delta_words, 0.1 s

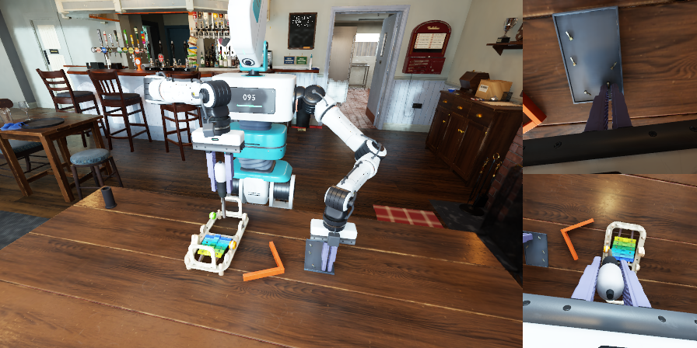R -110 353 625, 0 100 1, -98 0 21, 34. L 218 628 592, 0 100 0, 99 0 -16, 7. Base. Camera 644, 0 45 89, 100 -1 0

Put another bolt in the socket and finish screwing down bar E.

R up 1 close 10 L down 3 tipaway 0 close 7
